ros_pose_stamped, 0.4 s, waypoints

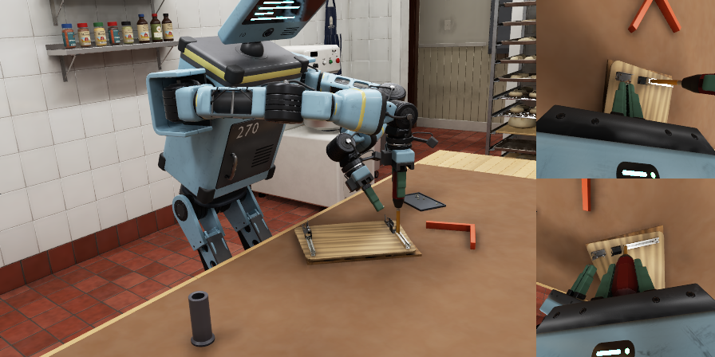R 566 43 907, 0 1 -100, 69 -72 -1, 30. L 474 98 826, 61 1 -79, 57 -70 43, 2. Base. Camera 1174 -1157 1352, -64 71 -29, 75 65 -6
right_pose: {position: {x: 0.5662, y: 0.0425, z: 0.9066}, orientation: {x: -0.928, y: -0.374, z: 0.000, w: 0.004}}
right_gripper: {position: 0.0305}
left_pose: {position: {x: 0.4745, y: 0.0984, z: 0.8255}, orientation: {x: 0.874, y: 0.365, z: 0.298, w: 0.121}}
left_gripper: {position: 0.0019}
base: {forward: 0.0000, left: 0.0000, turn_left: 0.000}

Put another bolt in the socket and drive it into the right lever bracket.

right_pose: {position: {x: 0.5668, y: 0.0428, z: 0.9033}, orientation: {x: -0.928, y: -0.374, z: -0.002, w: 0.004}}
right_gripper: {position: 0.0004}
left_pose: {position: {x: 0.4837, y: 0.0268, z: 0.8275}, orientation: {x: 0.911, y: 0.075, z: 0.404, w: 0.032}}
left_gripper: {position: 0.0000}
base: {forward: 0.0000, left: 0.0001, turn_left: 0.000}
